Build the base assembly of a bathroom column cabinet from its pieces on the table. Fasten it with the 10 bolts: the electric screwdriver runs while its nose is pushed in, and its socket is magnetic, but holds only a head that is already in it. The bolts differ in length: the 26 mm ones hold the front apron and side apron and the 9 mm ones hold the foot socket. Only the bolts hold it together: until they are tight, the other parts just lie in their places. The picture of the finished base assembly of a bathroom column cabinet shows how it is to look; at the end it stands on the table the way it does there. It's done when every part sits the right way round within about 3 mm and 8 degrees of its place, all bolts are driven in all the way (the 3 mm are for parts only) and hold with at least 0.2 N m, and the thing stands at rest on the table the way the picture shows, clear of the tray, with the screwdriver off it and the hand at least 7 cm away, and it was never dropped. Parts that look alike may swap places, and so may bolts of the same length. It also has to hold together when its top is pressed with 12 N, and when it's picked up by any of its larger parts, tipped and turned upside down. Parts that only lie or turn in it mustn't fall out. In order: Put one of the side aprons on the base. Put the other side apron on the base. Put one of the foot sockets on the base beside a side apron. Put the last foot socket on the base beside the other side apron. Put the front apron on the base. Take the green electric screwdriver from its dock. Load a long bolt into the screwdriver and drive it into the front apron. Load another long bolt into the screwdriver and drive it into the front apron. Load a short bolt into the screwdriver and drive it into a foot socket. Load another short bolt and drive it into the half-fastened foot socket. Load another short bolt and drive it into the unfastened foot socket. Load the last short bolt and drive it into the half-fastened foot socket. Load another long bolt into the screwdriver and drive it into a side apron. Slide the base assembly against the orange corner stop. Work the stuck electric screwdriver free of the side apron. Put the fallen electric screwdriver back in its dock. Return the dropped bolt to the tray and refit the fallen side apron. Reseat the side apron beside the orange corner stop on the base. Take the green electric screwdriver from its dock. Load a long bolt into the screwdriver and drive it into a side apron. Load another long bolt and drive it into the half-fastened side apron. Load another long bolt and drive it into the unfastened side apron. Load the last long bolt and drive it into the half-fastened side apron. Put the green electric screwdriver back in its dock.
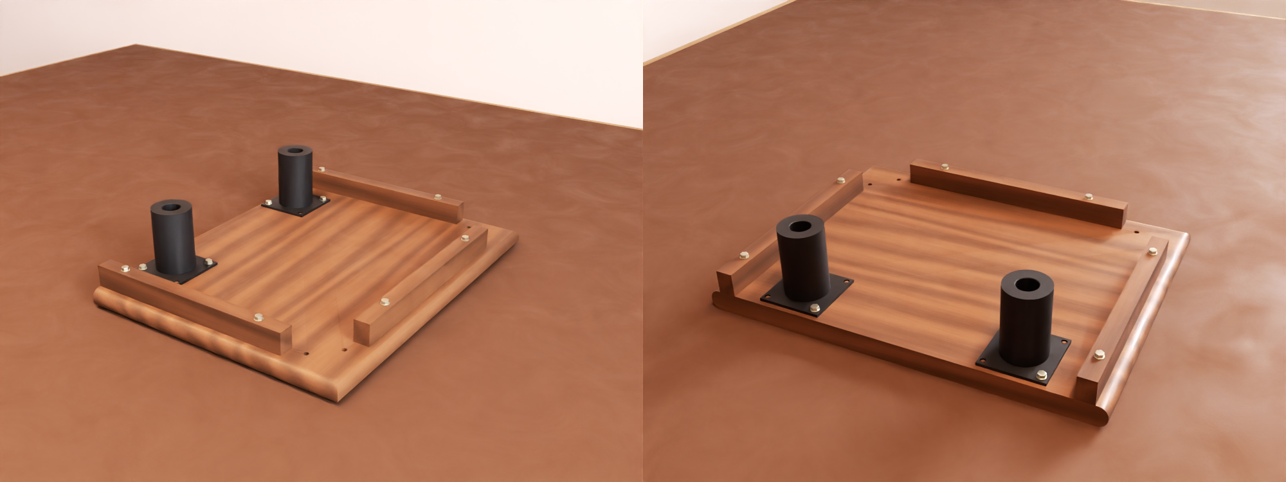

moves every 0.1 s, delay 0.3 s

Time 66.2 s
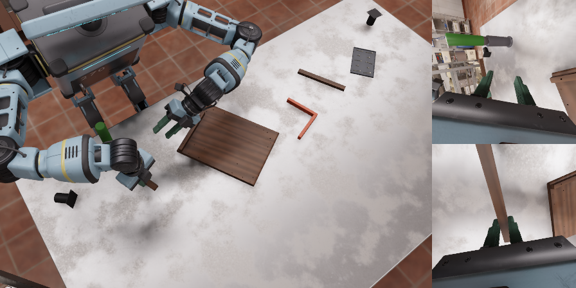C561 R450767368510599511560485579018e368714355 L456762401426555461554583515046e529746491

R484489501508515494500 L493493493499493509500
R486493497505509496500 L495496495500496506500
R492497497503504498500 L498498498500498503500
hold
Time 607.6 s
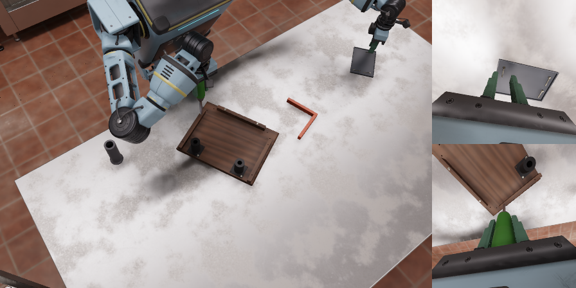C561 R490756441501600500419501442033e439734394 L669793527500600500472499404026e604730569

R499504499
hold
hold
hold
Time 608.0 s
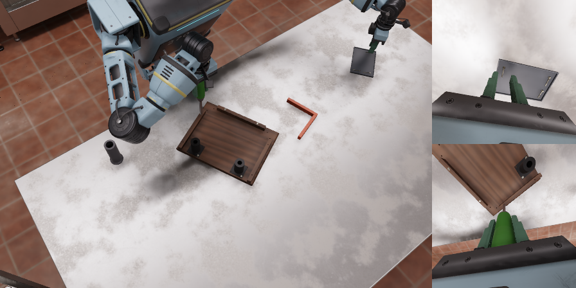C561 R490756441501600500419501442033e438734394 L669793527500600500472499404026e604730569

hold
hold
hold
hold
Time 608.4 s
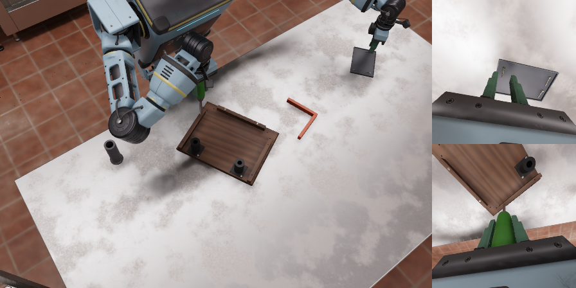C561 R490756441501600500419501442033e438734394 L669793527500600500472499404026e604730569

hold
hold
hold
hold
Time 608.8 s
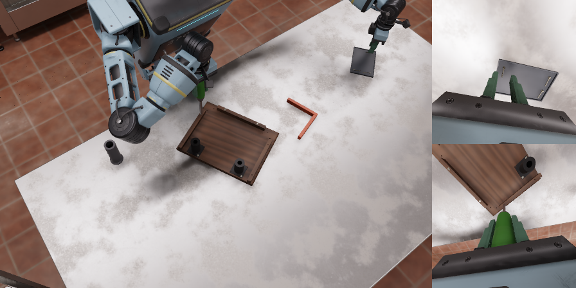C561 R490756441501600500419501442033e438734394 L669793527500600500472499404026e604730569

hold
R499505499
hold
R499504499
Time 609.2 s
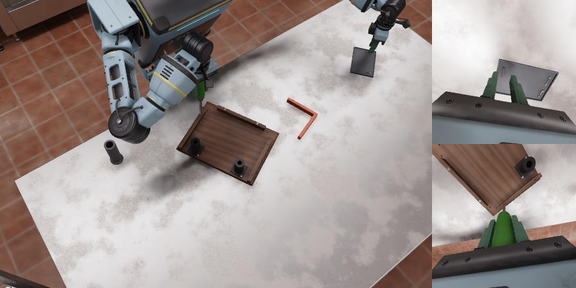C561 R490756441501600500419501442033e438734394 L669793527500600500472499404026e604730569

hold
hold
hold
hold
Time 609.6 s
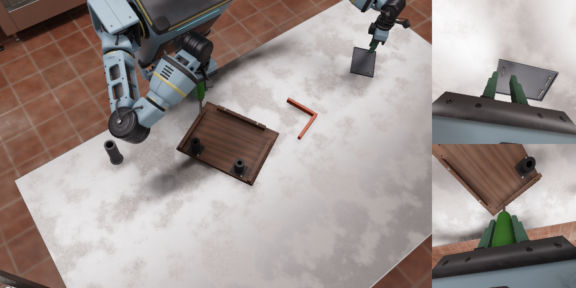C561 R490756441501600500419501442033e438734394 L669793527500600500472499404026e604730569

hold
hold
hold
hold
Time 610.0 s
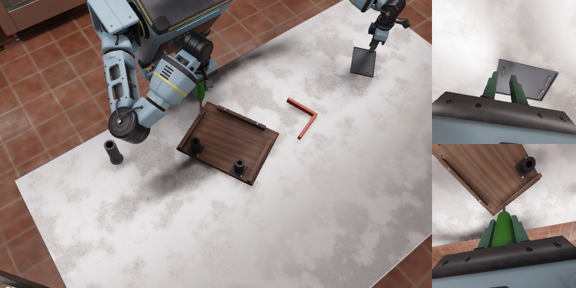C561 R490756441501600500419501442033e438734394 L669793527500600500472499404026e604730569

hold
hold
hold
hold
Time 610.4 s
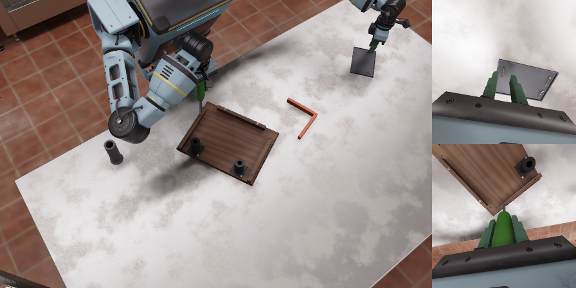C561 R490756441501600500419501442033e438734394 L669793527500600500472499404026e604730569

hold
hold
hold
hold
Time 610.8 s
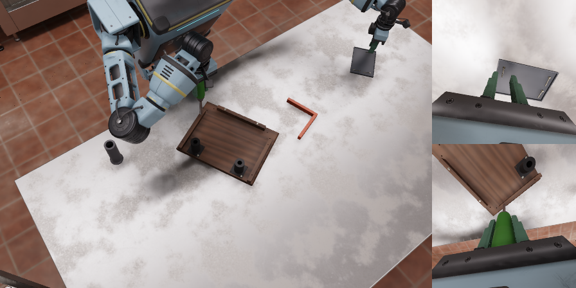C561 R490756441501600500419501442033e438734394 L669793527500600500472499404026e604730569

hold
hold
hold
hold
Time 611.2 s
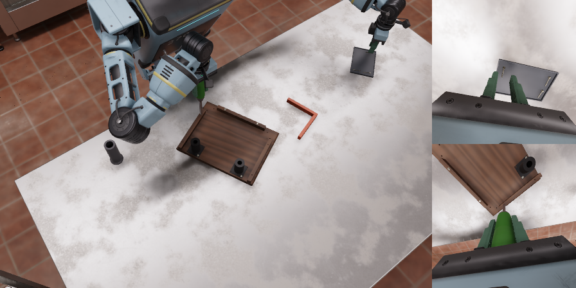C561 R490756441501600500419501442033e438734394 L669793527500600500472499404026e604730569

R499505499
hold
hold
hold
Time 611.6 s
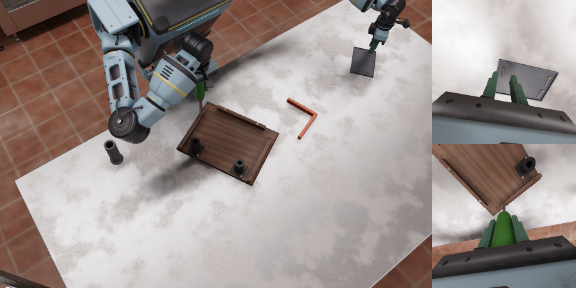C561 R490756441501600500419501442033e438734394 L669793527500600500472499404026e604730569

hold
hold
hold
hold
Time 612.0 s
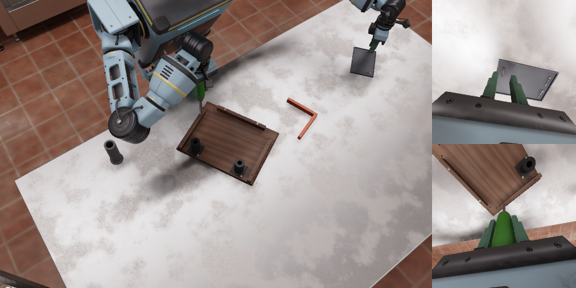C561 R490756441501600500419501442033e438734394 L669793527500600500472499404026e604730569

hold
hold
hold
hold
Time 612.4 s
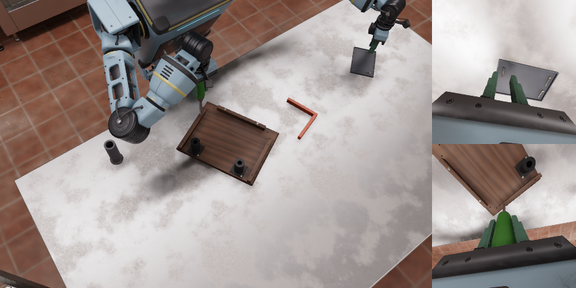C561 R490756441501600500419501442033e438734394 L669793527500600500472499404026e604730569

hold
hold
R499504499
hold
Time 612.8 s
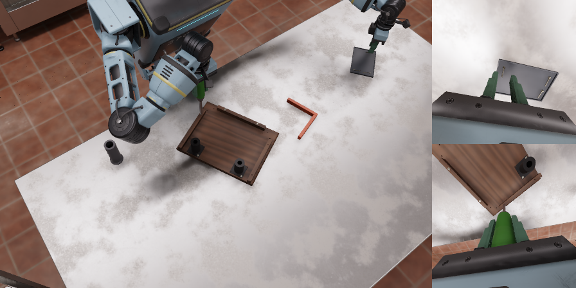C561 R490756441501600500419501442033e438734394 L669793527500600500472499404026e604730569

hold
hold
hold
hold
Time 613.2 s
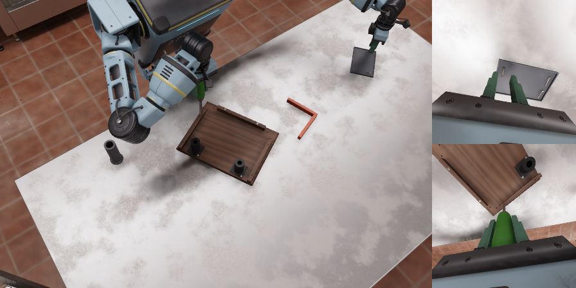C561 R490756441501600500419501442033e438734394 L669793527500600500472499404026e604730569

hold
hold
hold
hold
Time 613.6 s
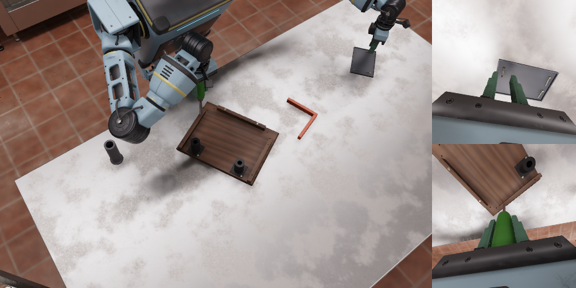C561 R490756441501600500419501442033e438734394 L669793527500600500472499404026e604730569

hold
hold
hold
hold
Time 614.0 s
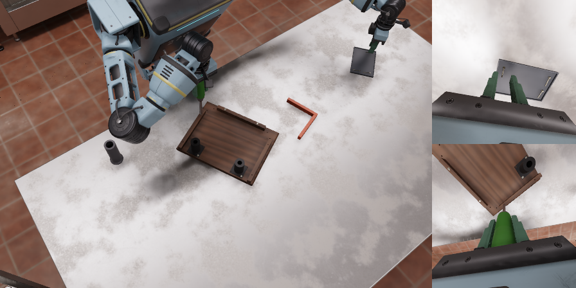C561 R490756441501600500419501442033e438734394 L669793527500600500472499404026e604730569

hold
hold
hold
hold
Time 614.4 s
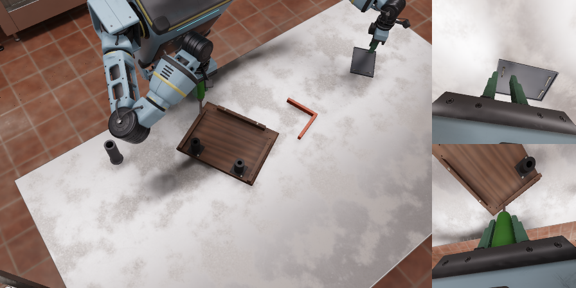C561 R490756441501600500419501442033e438734394 L669793527500600500472499404026e604730569

hold
hold
hold
hold
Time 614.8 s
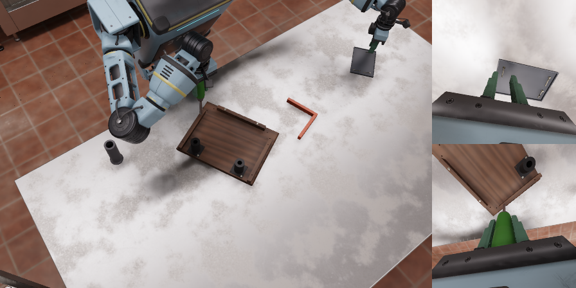C561 R490756441501600500419501442033e438734394 L669793527500600500472499404026e604730569

hold
hold
hold
hold
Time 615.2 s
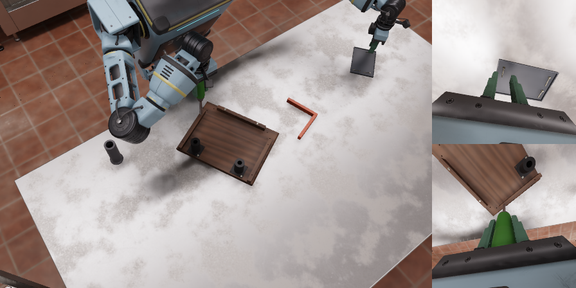C561 R490756441501600500419501442033e438734394 L669793527500600500472499404026e604730569

hold
hold
hold
hold
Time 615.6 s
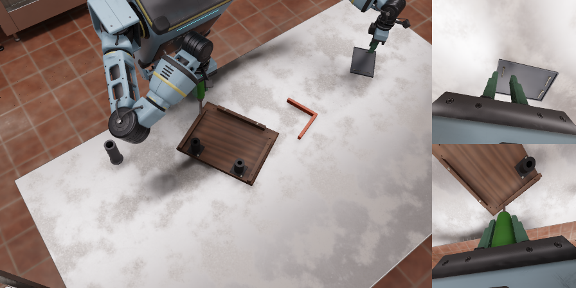C561 R490756441501600500419501442033e438734394 L669793527500600500472499404026e604730569

hold
hold
hold
hold
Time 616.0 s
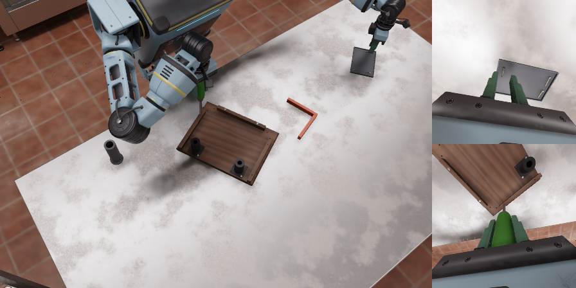C561 R490756441501600500419501442033e438734394 L669793527500600500472499404026e604730569

hold
hold
hold
hold
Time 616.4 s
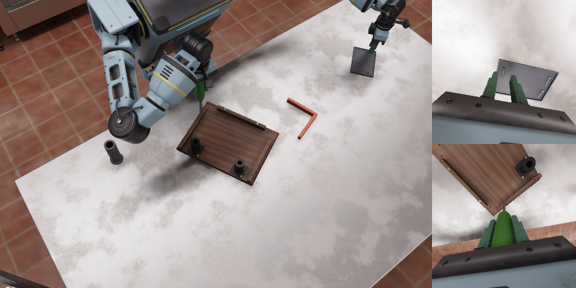C561 R490756441501600500419501442033e438734394 L669793527500600500472499404026e604730569

hold
hold
hold
hold
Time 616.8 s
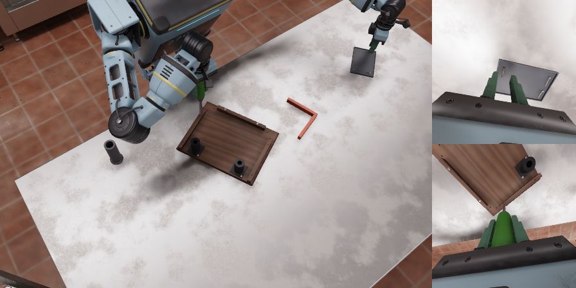C561 R490756441501600500419501442033e438734394 L669793527500600500472499404026e604730569

hold
hold
hold
hold
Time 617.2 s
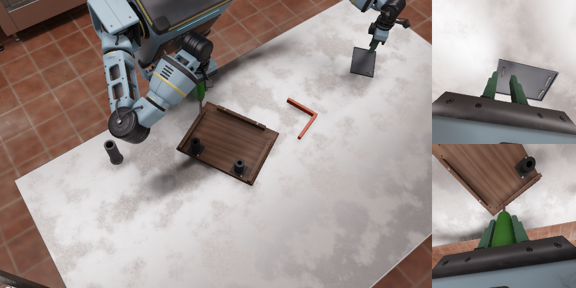C561 R490756441501600500419501442033e438734394 L669793527500600500472499404026e604730569

hold
hold
hold
hold
